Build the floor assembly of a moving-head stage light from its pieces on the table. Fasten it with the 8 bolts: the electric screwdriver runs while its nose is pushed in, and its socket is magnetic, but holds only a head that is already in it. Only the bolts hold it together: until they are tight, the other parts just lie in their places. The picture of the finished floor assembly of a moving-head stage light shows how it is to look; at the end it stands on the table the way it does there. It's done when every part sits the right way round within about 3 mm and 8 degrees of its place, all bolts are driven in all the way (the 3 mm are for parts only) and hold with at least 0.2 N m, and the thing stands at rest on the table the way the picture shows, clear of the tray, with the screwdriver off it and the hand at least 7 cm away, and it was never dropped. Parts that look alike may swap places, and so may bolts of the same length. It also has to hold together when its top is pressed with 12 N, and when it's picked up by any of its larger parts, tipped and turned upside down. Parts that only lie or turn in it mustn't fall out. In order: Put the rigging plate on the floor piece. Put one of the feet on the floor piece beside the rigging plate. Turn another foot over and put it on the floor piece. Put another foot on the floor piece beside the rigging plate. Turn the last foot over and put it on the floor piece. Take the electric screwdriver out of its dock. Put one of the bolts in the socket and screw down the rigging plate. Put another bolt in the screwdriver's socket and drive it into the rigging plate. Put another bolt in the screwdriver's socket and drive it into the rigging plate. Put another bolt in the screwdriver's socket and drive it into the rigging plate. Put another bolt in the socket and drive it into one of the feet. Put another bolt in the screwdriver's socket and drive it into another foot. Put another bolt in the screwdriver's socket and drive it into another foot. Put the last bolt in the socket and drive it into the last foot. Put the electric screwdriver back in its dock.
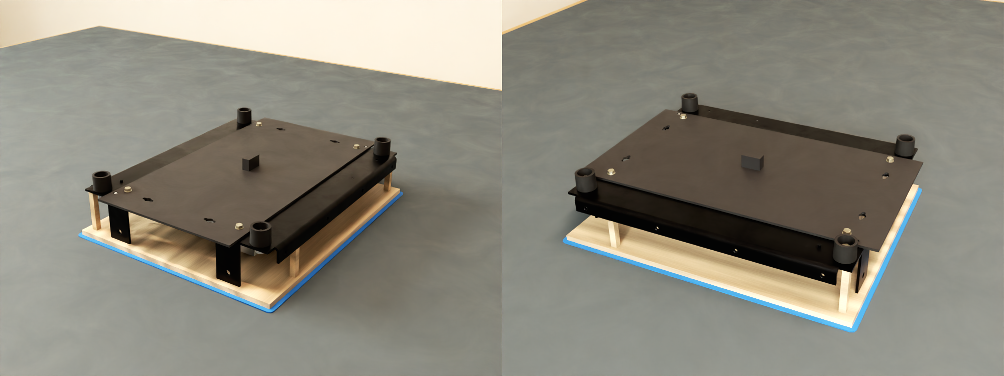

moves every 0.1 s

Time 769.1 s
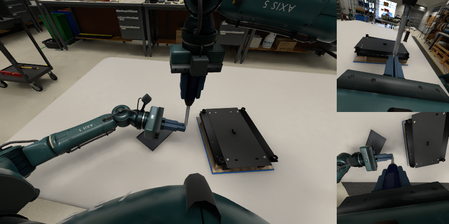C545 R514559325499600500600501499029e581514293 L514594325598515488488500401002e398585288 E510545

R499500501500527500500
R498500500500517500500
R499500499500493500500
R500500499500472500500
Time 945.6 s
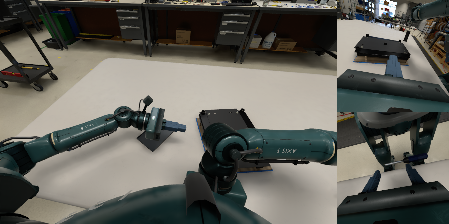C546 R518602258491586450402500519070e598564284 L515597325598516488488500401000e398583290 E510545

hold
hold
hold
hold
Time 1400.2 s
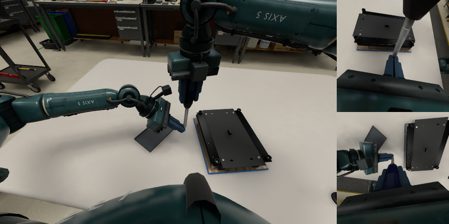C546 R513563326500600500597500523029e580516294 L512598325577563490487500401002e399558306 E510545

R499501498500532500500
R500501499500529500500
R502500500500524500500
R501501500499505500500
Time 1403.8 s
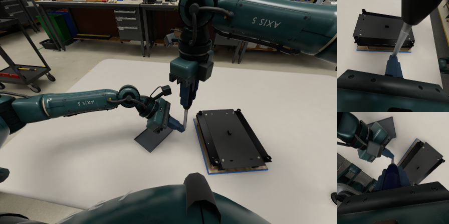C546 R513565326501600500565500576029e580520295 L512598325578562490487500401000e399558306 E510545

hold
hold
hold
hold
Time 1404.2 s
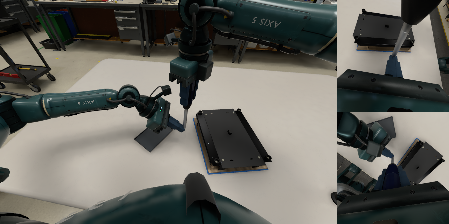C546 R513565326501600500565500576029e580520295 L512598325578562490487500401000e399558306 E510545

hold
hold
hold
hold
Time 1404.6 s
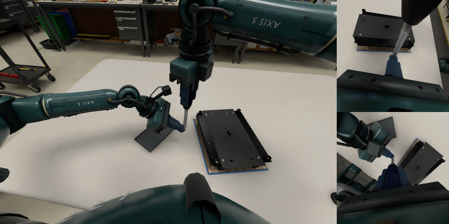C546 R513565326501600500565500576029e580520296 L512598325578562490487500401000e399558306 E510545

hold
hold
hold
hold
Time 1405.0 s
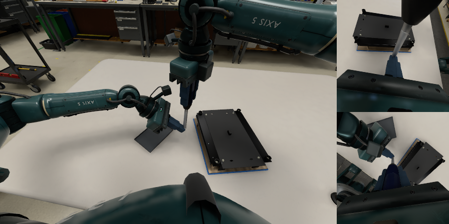C546 R513564326501600500565500576029e580520296 L512598325578562490487500401000e399558306 E510545

hold
hold
hold
hold
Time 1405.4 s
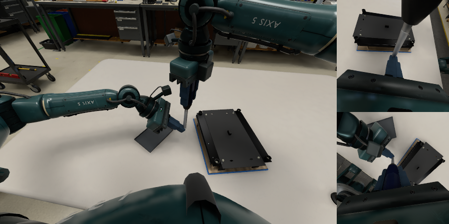C546 R513565326501600500565500576029e580520296 L512598325578562490487500401000e399558306 E510545

hold
hold
hold
hold
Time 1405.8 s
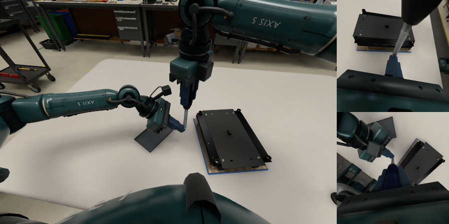C546 R513565326501600500565500576029e580520296 L512598325578562490487500401000e399558306 E510545

hold
hold
hold
hold
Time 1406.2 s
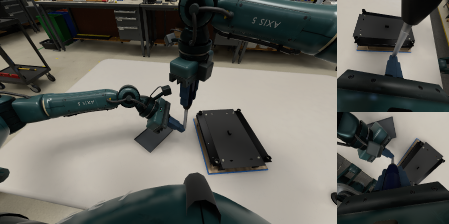C546 R513564326501600500565500576029e580520295 L512598325578562490487500401000e399558306 E510545

hold
hold
hold
hold
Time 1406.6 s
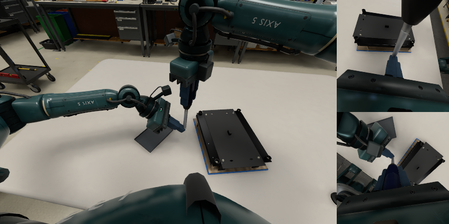C546 R513564326501600500565500576029e580520295 L512598325578562490487500401000e399558306 E510545

hold
hold
hold
hold
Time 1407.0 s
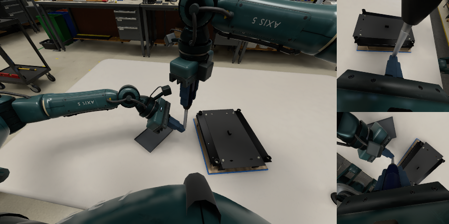C546 R513564326501600500565500576029e580520295 L512598325578562490487500401000e399558306 E510545

hold
hold
hold
hold
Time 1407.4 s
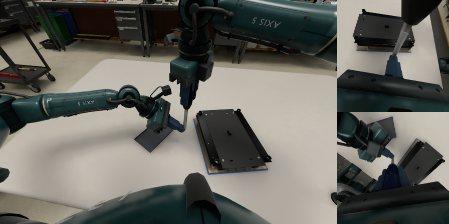C546 R513564326501600500565500576029e580520295 L512598325578562490487500401000e399558306 E510545

hold
hold
hold
hold
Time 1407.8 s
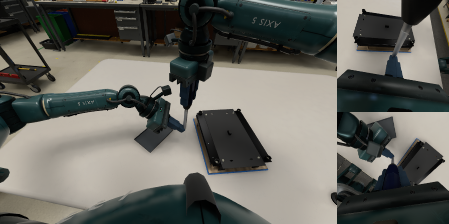C546 R513565326501600500565500576029e580520296 L512598325578562490487500401000e399558306 E510545

hold
hold
hold
hold
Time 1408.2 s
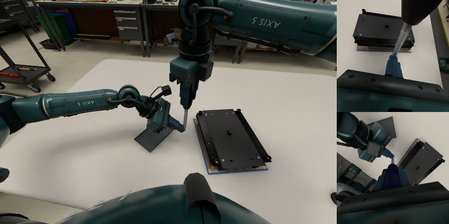C546 R513564326501600500565500576029e580520296 L512598325578562490487500401000e399558306 E510545

hold
hold
hold
hold
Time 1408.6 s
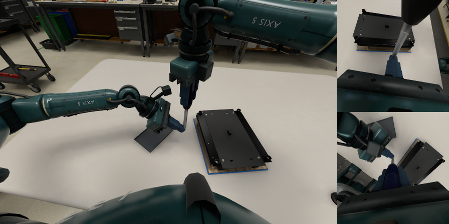C546 R513564326501600500565500576029e580520295 L512598325578562490487500401000e399558306 E510545

hold
hold
hold
hold
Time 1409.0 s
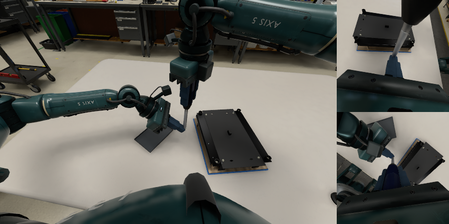C546 R513564326501600500565500576029e580520295 L512598325578562490487500401000e399558306 E510545

hold
hold
hold
hold
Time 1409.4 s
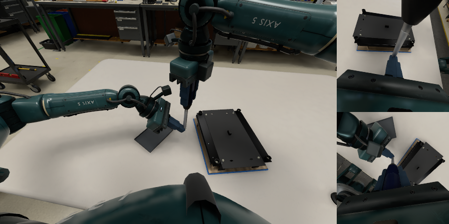C546 R513564326501600500565500576029e580520295 L512598325578562490487500401000e399558306 E510545

hold
hold
hold
hold
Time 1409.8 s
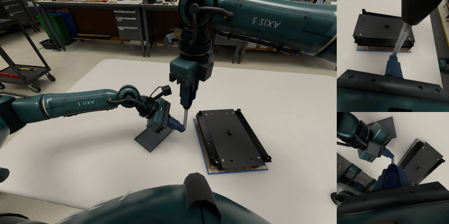C546 R513564326501600500565500576029e580520295 L512598325578562490487500401000e399558306 E510545

hold
hold
hold
L500500500
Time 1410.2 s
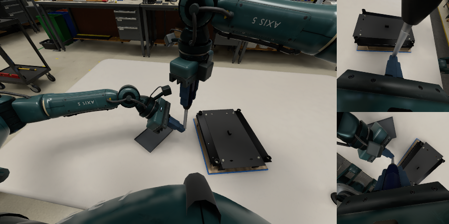C546 R513564326501600500565500576029e580520295 L512598325577562490487500401000e399558306 E510545

hold
hold
hold
hold
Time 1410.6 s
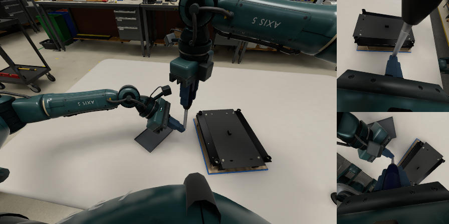C546 R513565326501600500565500576029e580520295 L512599325578562490487500401000e399558306 E510545

hold
hold
hold
hold
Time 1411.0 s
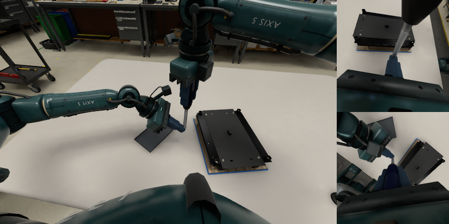C546 R513565326501600500565500576029e580520295 L512599325578562490487500401000e399558306 E510545

hold
hold
hold
hold
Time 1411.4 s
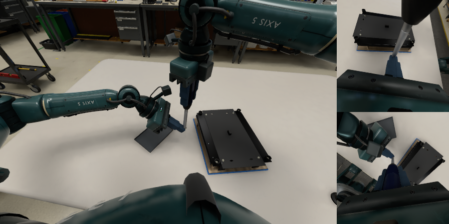C546 R513565326501600500565500576029e580520295 L512599325578562490487500401000e399558306 E510545

hold
hold
hold
hold
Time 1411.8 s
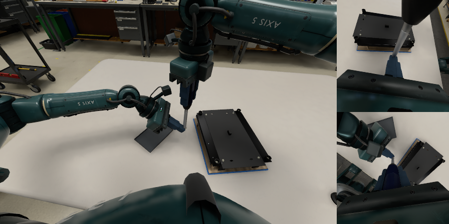C546 R513565326501600500565500576029e580520295 L512599325578562490487500401000e399558306 E510545

hold
hold
hold
hold
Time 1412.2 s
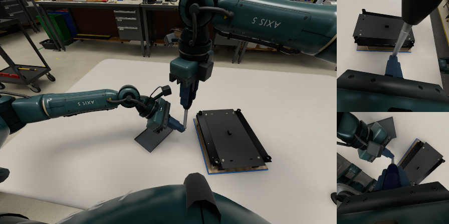C546 R513565326501600500565500576029e580520295 L512599325578562490487500401000e399558306 E510545

hold
hold
hold
hold
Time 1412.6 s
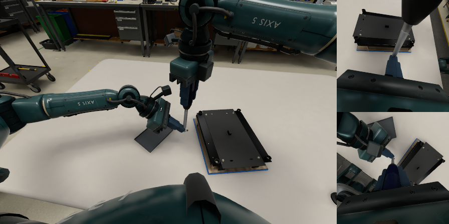C546 R513565326501600500565500576029e580520295 L512598325578562490487500401000e399558306 E510545

hold
hold
hold
hold
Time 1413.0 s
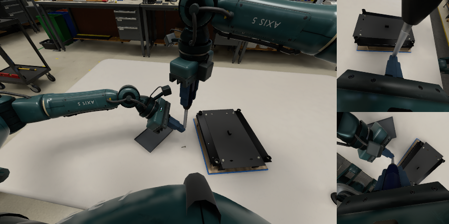C546 R513565326501600500565500576029e580520295 L512599325578562490487500401000e399558306 E510545

hold
hold
hold
hold
hold
hold
R500500500 L500501500
R500499500 L500500500
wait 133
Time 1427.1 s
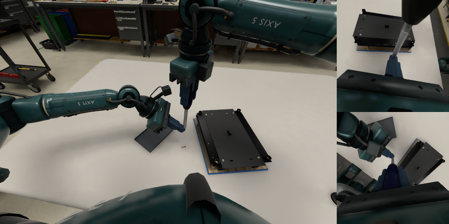C546 R513564326501600500565500576029e580520295 L512599325578562490487500401000e399558306 E510545

R500496499
R501492499
R503488499
R507486499500499500500
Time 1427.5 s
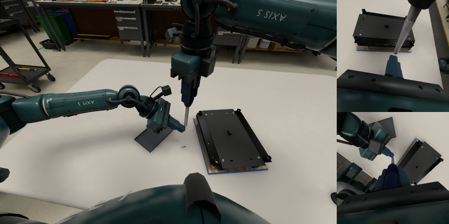C546 R513562326501600500565500576029e580518295 L512599325578562490487500401000e399558306 E510545

R514487496500498500500
R523490493500497500500
R528492491500497500500
R530492489500496500500 L500500500500500500514
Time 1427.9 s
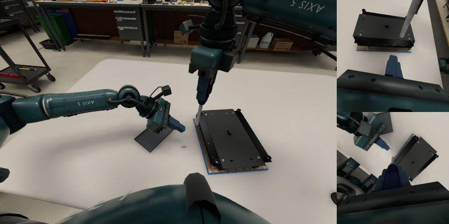C546 R524557323500600500562500579029e588517291 L512599325578562490487500401000e399558306 E510545

R531494489500496500500 L496497501500500500510
R532495490500496500500e528498482 L490493502500500501500
R533496491500495500500e527492479 L493503501499499508500
R532496492500495500500 L502521499498497517500
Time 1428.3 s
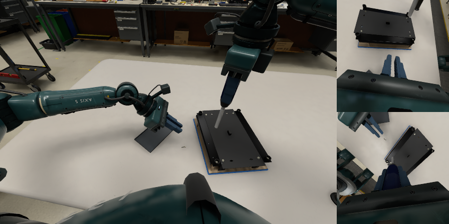C546 R538555318500600501556499583029e601516283 L510600326572569490488498401010e398556306 E510545

R532497491499496500500 L508531498498495524500
R532497489499496500500 L508532498499493528500
R528497490500497500500 L505528498500492529500
R523497491500498500500 L502522497501492529500
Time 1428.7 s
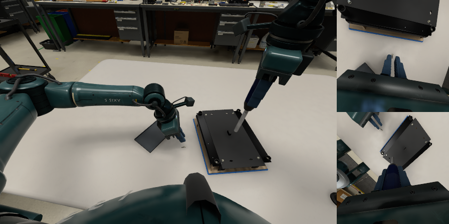C546 R551554314500600500551500586029e611518275 L513613324539592495500494400010e415552316 E510545

R517497495500498499500e511499487 L499517497501492528500
R511498498 L498513498502493526500
R506499499 L498510499502494521500
L499507499501496514500
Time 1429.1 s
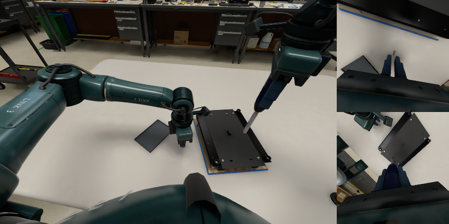C546 R555554313500600500550500587029e614518270 L512619324507600499511498401010e435548321 E510545

R500499500 L499505499501498507500
L500502499
hold
L500500500500500500500
L500500500
hold
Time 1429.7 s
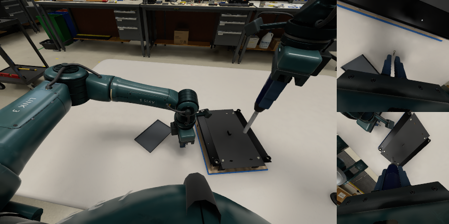C546 R556554313500600500550500587029e615518270 L512620324500600500513500401010e438548322 E510545

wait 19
L500501500
L500506499
L500511499
L500512499499501500500
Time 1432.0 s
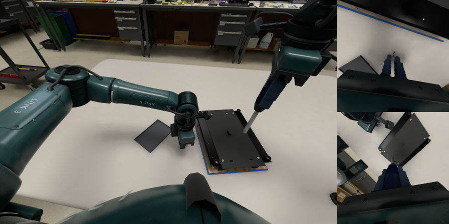C546 R556554313500600500550500587029e615518270 L512622323500600500513500401010e439549322 E510545

L500510500
L500508499
L499506499
hold
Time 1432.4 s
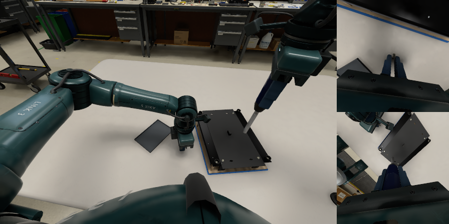C546 R556554313500600500550500587029e615518270 L512626323501600499512499401010e439551321 E510545

hold
L499503499500500500490
hold
hold
hold
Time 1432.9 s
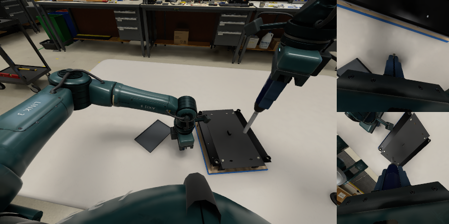C545 R556554313500600500550499587029e615518271 L512626323501600499512499401002e439551321 E510545

hold
hold
hold
L499503501
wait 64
R497498501 L500501501500500499500
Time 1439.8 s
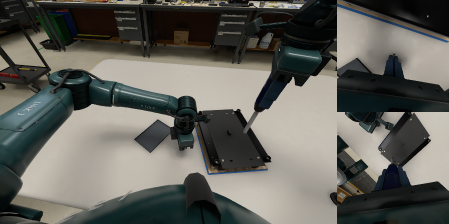C545 R556554313500600500550499587029e615518271 L512626323501600499512499401002e439551321 E510545

R493496502500502500500 L502497502500500497500
R486494505500505500500 L507495501499502489500
R478495507500509500500 L513495499498504480500
R470497508500512500500 L516495498497504474500
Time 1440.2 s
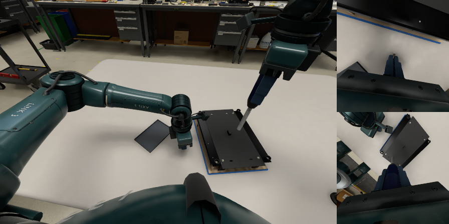C545 R551549318500600500555500583029e612513280 L516621326517599498511496401002e433550322 E510545

R466499509500515500500 L516493499498505471500
R465500510500518501500 L514489500499505470500
R466501510501519501500 L512485499499504470500
R466503510501519500500 L508480500499504470500
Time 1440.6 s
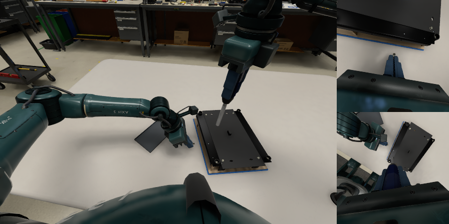C546 R535552319500600500576500565029e599513283 L522619322557582492499491400002e417561314 E510545

R466504511500519500500e470491515 L503475501500504471500
R466505511500518500500 L498471503500504470500
R467506509500516500500 L493467504500503470500
R471508508500513500500 L488468505501502471500
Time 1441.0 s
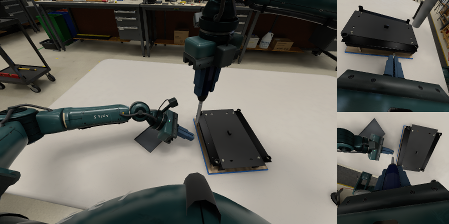C546 R522554323501600500590499545029e586510290 L522608323584554489491493401002e403569304 E510545

R478511506500509500500 L483473505501502473500
R487511503501505501500 L482483504501501477500
R495509501 L487493501501501483500
R500506500500500500500 L493499499501501491500
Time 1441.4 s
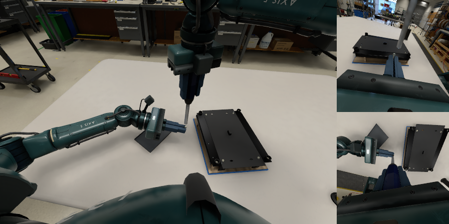C546 R514559325500600500594500533029e581511293 L514598326597520488488499401002e398582291 E510545

hold
hold
hold
hold
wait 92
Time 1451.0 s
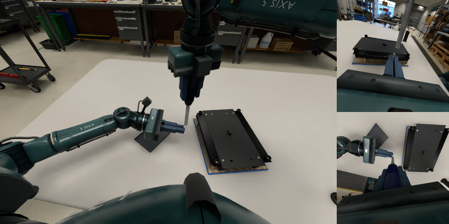C546 R514560325501600500594499534029e580512293 L513598325598516487487500401002e398583289 E510545

R499501501
R498503502
R498504502
R498505502
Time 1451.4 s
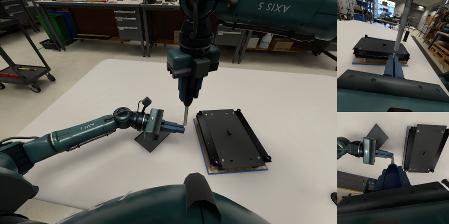C546 R513562326501600500594500534029e580512293 L513598325598516487487500401002e398583289 E510545

R499504501
R501503500
R501502500
hold
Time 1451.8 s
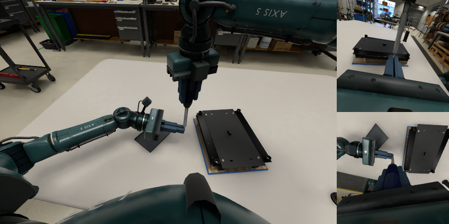C546 R513563326501600500594499534029e580513294 L513598325598516487487501401002e398583289 E510545

hold
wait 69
R500500499
R499502498
R500502498
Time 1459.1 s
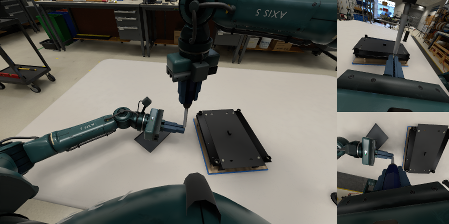C546 R513564326501600500594499533029e580514294 L513598325598516487487501401002e398583289 E510545

hold
R500499501
R499500502500501500500
R498500501500510500500
